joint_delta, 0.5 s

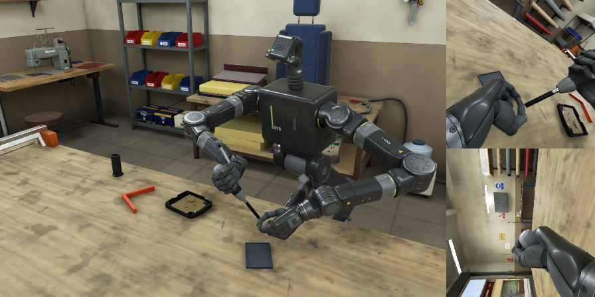R joints 90 8 -101 89 144 53 62, 594 180 247, 28 81 51, 94 -12 -32, 0, tips 35 64 103, 20 37 69, 5 36 69, -9 31 65, -21 30 63. L joints 44 72 -51 110 87 -19 68, 521 225 63, 14 -91 -39, -94 -25 24, 0, tips 19 -39 106, 19 -51 107, 7 -45 63, -10 -43 56, -22 -42 51. Torso joints 183. Base. Camera 1282 870 734, -63 -67 -39, -72 69 -2

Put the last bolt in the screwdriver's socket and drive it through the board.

R501498502498504499498500t499503498i501509488m500508491r498511487l499511484 L536409558327836218188500t501494498i501505497m500500500r500500500l500500500 B500500500
